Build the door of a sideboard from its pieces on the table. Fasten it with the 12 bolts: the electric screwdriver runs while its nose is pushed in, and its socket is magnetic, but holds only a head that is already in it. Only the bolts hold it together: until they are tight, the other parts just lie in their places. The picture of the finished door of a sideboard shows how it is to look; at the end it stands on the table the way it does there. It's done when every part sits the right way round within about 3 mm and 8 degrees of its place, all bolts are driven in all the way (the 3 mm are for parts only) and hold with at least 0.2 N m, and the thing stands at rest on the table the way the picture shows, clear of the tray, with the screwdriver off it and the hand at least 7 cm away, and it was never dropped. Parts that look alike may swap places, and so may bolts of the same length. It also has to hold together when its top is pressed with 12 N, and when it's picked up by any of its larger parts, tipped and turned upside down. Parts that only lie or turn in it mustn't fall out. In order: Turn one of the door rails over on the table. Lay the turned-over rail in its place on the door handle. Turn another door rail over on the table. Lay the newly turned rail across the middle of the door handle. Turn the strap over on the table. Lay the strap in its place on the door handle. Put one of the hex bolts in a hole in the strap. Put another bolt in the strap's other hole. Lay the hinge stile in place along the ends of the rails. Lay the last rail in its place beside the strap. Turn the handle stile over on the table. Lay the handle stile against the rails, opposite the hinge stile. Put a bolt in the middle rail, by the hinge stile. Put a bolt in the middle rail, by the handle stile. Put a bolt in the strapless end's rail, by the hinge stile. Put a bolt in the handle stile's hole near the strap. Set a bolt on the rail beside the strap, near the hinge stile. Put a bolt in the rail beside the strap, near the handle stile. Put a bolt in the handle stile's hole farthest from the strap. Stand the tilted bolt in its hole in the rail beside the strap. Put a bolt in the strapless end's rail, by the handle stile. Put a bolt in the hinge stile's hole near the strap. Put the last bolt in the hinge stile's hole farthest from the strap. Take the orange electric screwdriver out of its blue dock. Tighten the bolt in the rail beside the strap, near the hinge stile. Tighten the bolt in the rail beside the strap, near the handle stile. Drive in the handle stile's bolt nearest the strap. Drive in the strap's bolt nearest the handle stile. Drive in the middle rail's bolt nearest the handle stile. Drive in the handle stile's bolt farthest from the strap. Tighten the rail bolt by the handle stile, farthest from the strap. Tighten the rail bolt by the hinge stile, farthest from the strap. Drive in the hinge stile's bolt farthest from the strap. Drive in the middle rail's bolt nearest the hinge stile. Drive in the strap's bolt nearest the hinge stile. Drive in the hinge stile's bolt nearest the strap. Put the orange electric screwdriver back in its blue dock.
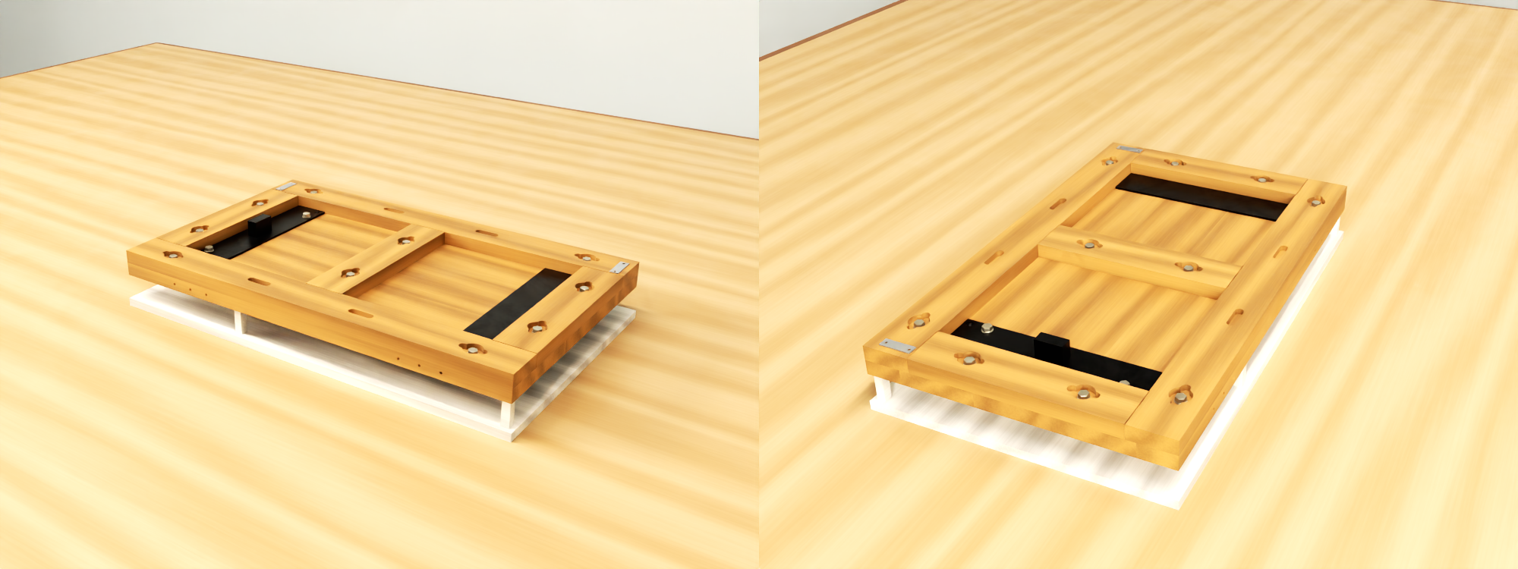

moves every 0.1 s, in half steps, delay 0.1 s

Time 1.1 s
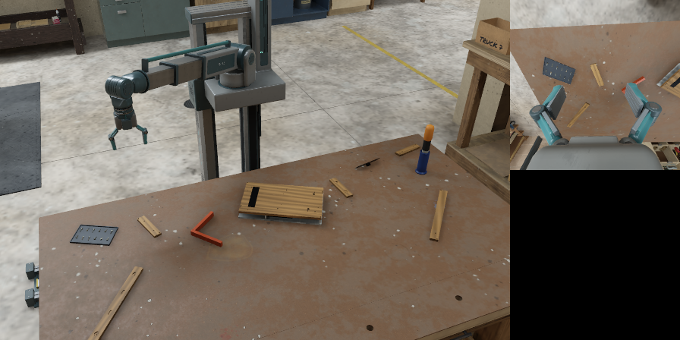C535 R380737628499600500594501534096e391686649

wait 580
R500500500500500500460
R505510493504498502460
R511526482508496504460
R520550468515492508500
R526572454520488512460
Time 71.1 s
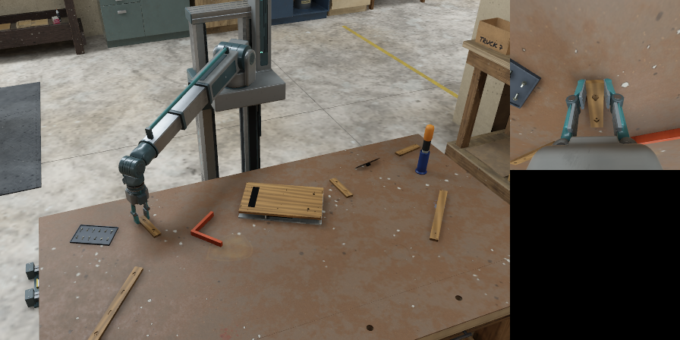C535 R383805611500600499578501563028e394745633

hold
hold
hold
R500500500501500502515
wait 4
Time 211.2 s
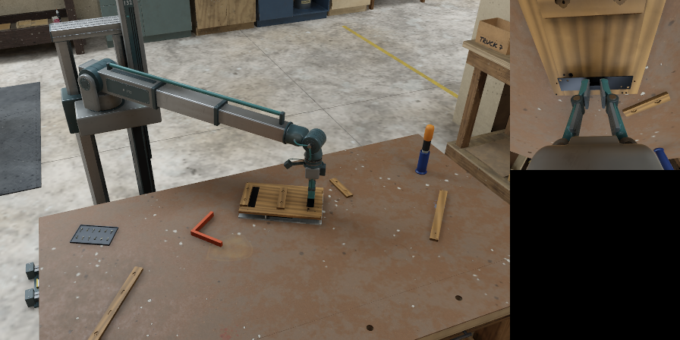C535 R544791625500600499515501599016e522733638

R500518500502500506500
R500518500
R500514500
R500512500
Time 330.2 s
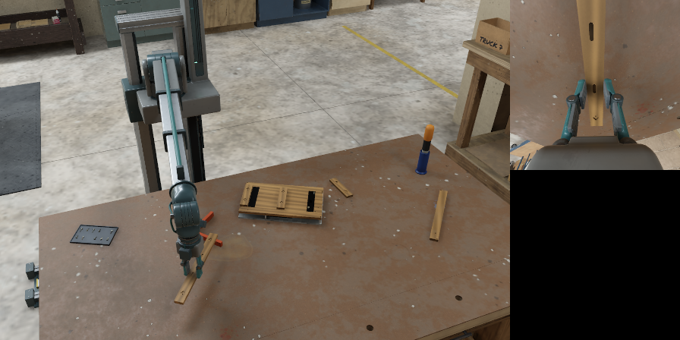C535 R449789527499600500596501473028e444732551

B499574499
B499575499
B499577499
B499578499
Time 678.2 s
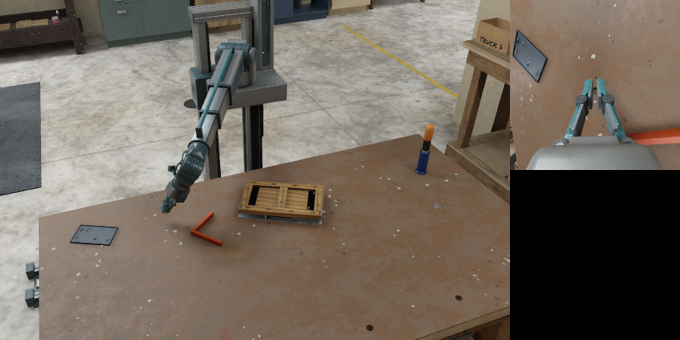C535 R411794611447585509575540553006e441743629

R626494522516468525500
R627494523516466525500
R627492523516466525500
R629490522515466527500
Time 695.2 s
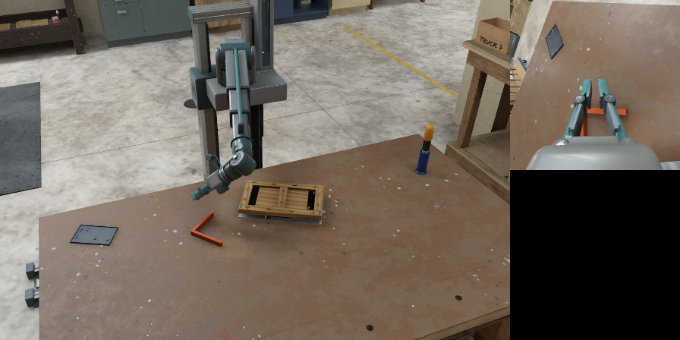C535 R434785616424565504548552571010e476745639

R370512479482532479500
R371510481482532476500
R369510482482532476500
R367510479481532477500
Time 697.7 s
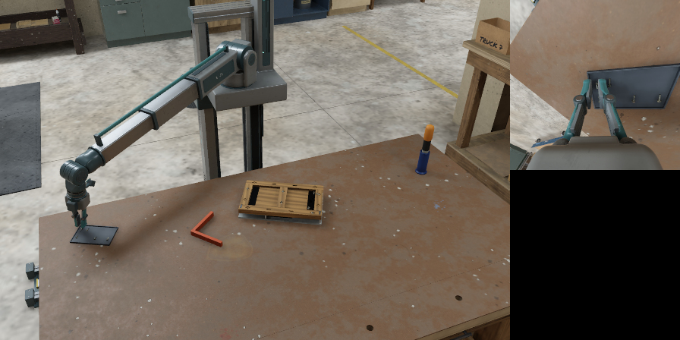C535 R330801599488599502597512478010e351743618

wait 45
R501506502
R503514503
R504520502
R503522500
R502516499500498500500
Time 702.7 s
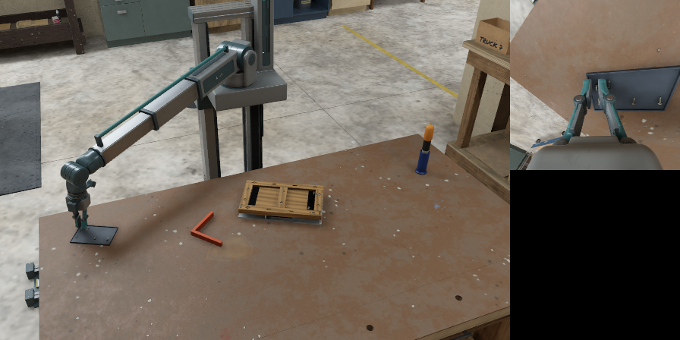C535 R330803600488599502597512478010e351744619

hold
hold
hold
hold
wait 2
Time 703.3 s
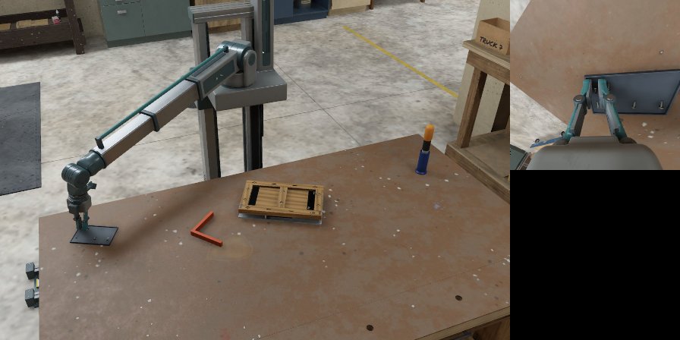C535 R330804600488599502597513479010e351746619

hold
hold
R499504498500500500496
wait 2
R502504499
R503504497
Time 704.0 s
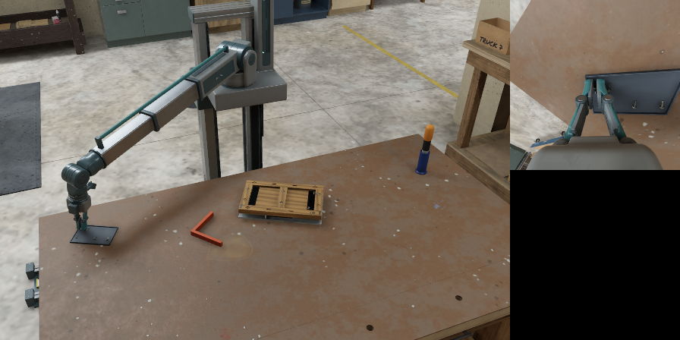C535 R330804600487599502597513479005e351746619

R502502493
R504502489
R504502483
R503504479
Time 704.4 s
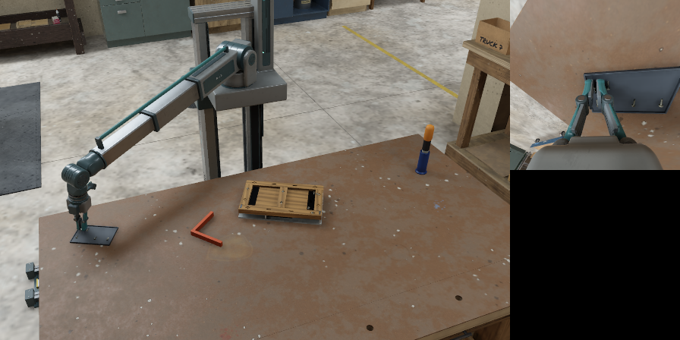C535 R331804599487599502597513479004e351745618

R503506476
R504508473
R505506475
R505508478
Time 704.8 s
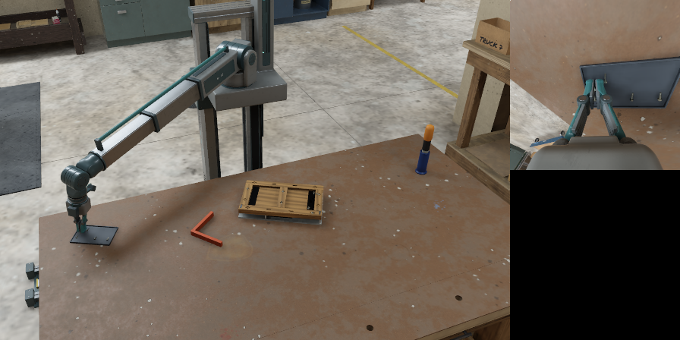C535 R331803595487599502597513479001e352745614

hold
R501508492500500500511
R500508497
hold
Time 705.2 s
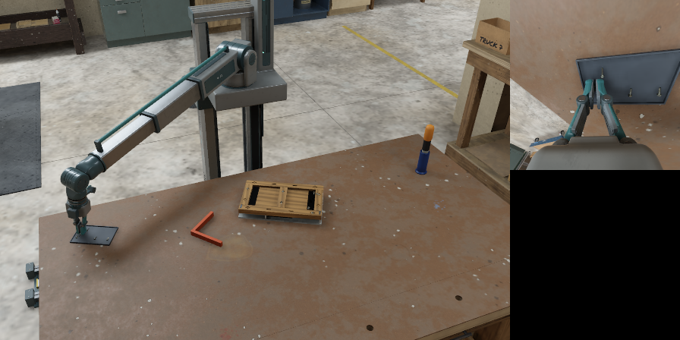C535 R332804593487599502597513479003e352745612

hold
hold
hold
R498500501499500496500
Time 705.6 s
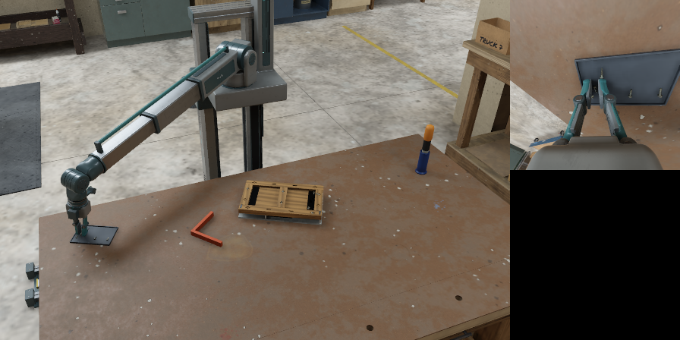C535 R332804592487599502597513479011e352746612

R498502504497500487500
R498502507495500478500
R501502507496500480500
R501502504497500484500
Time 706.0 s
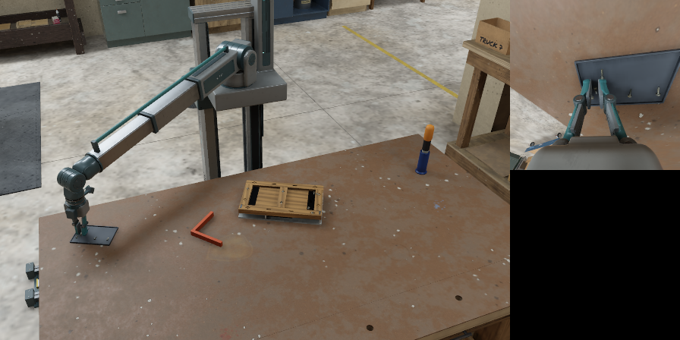C535 R331805593497600500598503479011e347746613

R503502500
hold
hold
hold
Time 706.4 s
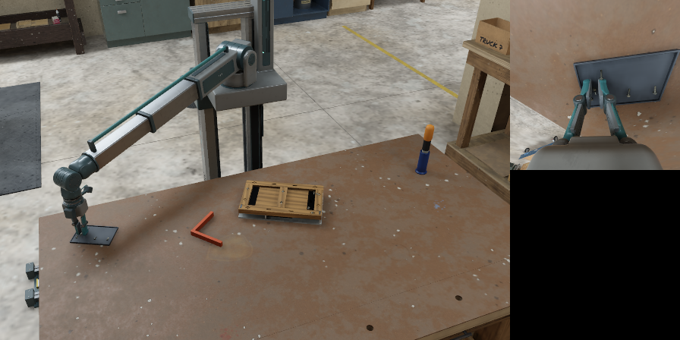C535 R332805593500600499598500479011e346746614

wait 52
R500502500500498500500
R498500501500486500500
R497500503500474500500
R495502504500474500500
R497502503500480500500
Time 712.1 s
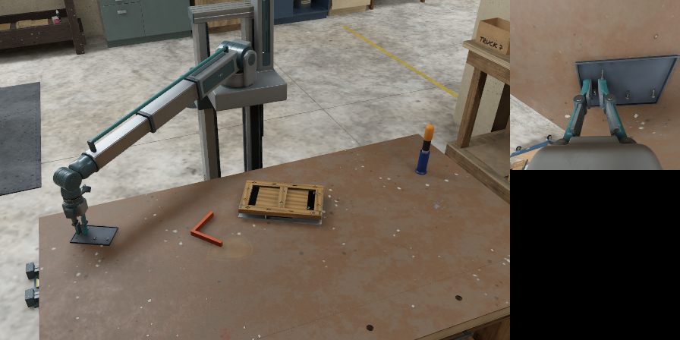C535 R332805594500600500599500488011e346746614

hold
R498502501
hold
hold
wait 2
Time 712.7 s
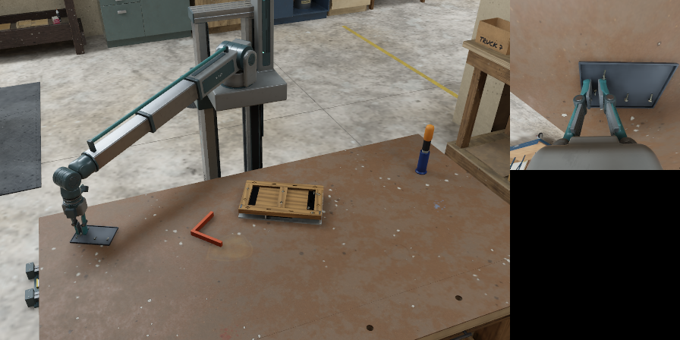C535 R331805594500600500600500494011e345746614

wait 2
R500502500500498500494
R500502500500498500494
R500502500500500500494
R500502500500500500493
hold
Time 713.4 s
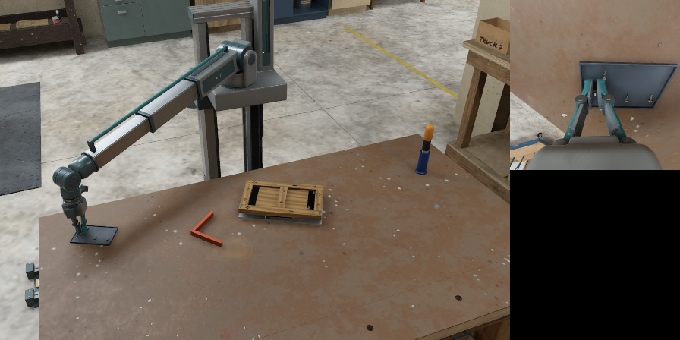C535 R331805594500600500600500495006e345746614

hold
hold
hold
hold
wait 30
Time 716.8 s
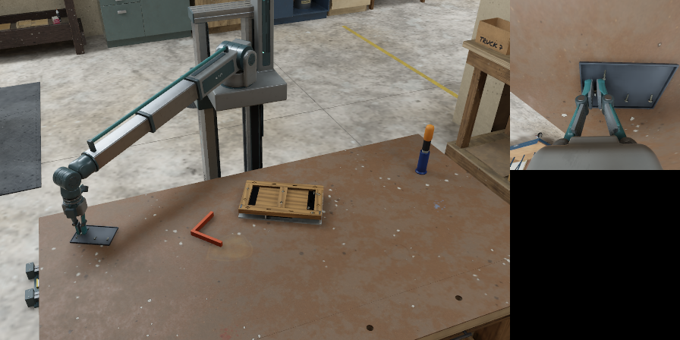C535 R331805594500600500600500495006e345746614

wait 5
R502492499
R503472500
R521458503502496506500
R555460509506488510500
R591472512510478518500
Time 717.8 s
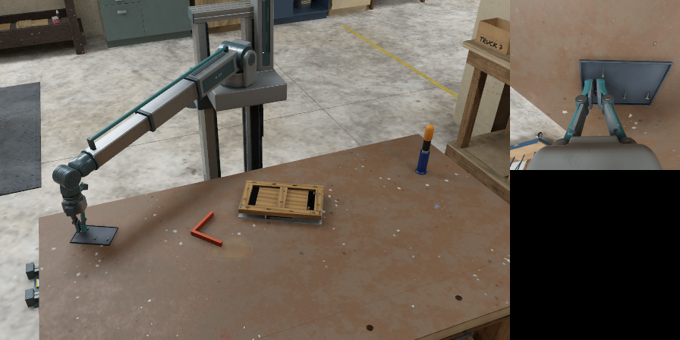C535 R332802594500600500600500495006e346743614

R618482512514472522500
R629488513515470524500
R634490512516470525500
R634492512516470525500
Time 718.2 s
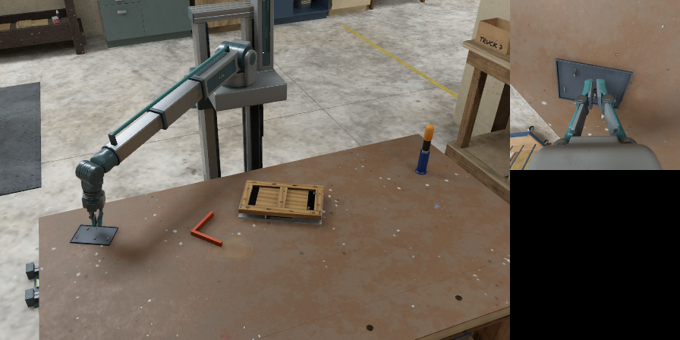C535 R349798596488599506599512509006e368739614

R634492515516470525500
R632492516515470524500
R629492516515470524500
R629492513515470524500
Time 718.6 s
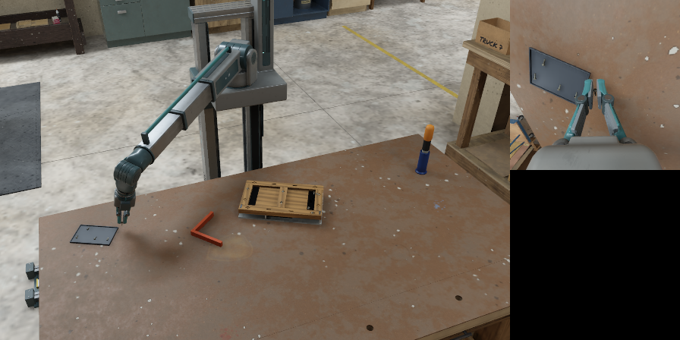C535 R375796599470595511592526531006e404740616

R631492512518470524500
R634492512518470524500
R636494515516470525500
R639494518515470524500
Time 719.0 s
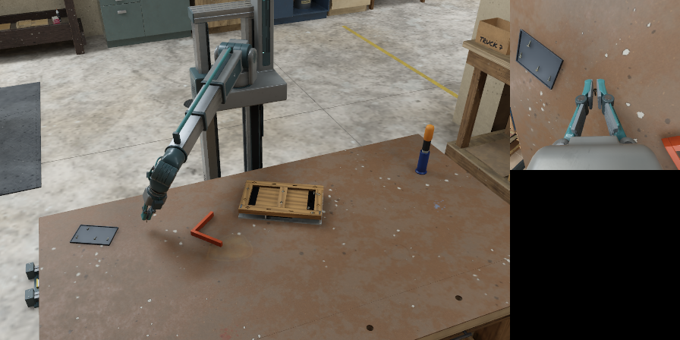C535 R394795601456589513582534547006e425742617

R640492517515470524500
R639488516515470524500
R635488514515470524500
R634490515516470525500
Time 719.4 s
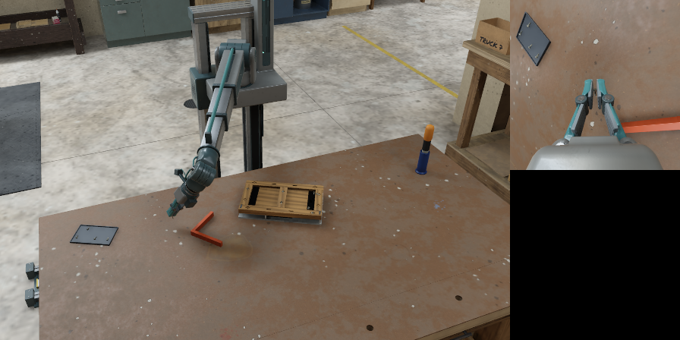C535 R418793604441580511566540563006e453745622

R634490512516470525500
R634488512516470525500
R634488512515470524500
R634490512515470524500
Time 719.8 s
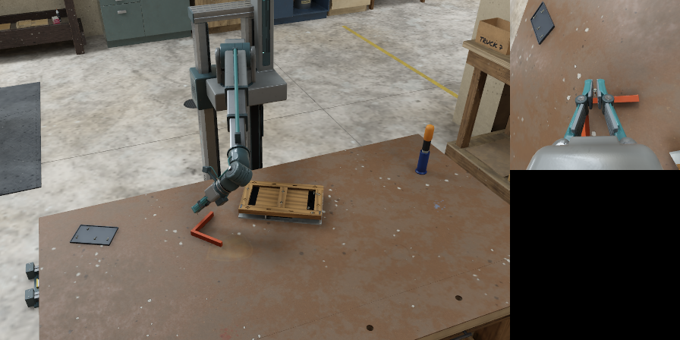C535 R441791606428569507548542577006e480748627

R635492514515470524500
R637492513515470524500
R638490511515470524500
R638490511515470524500
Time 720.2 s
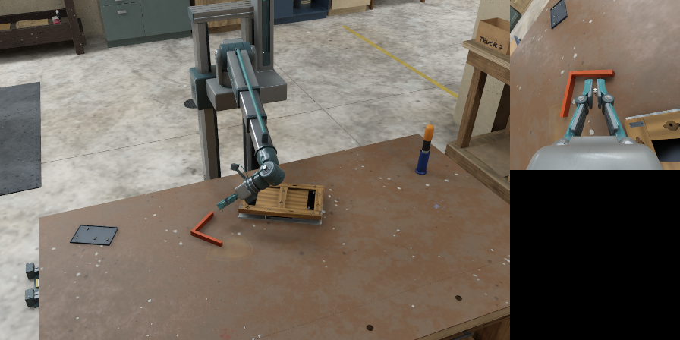C535 R467789609418557497524540589006e510753635

R635492514516470525500
R632492516516470525500
R634490515516470525500
R635488514515470524500
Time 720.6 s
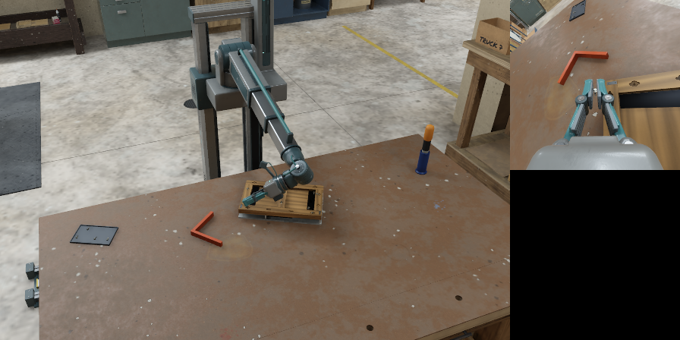C535 R487788611412546488505534594006e528757640

R637490513515470524500
R635494514515470524500
R638496511516470525500
R638494511516470525500
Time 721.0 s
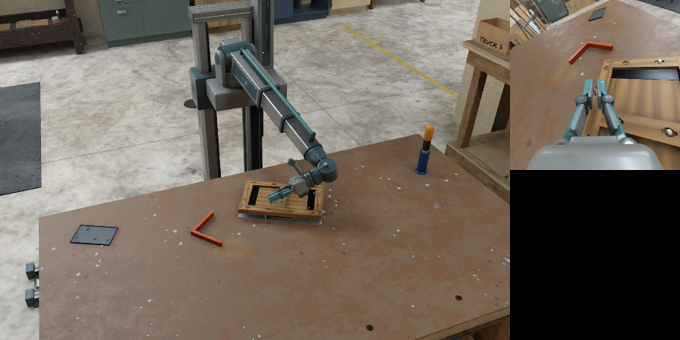C535 R513786614409533474481523595006e554762650

R638490511516470525500
R634490512515470524500
R634490509515470524500
R621500507514472522500
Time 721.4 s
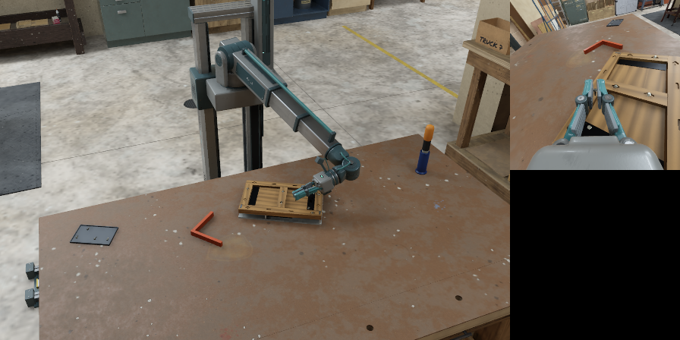C535 R534785616410524463464512593006e570765656

R596514505511478519500
R564528504508484512500
R534540500
R516538500501496502500
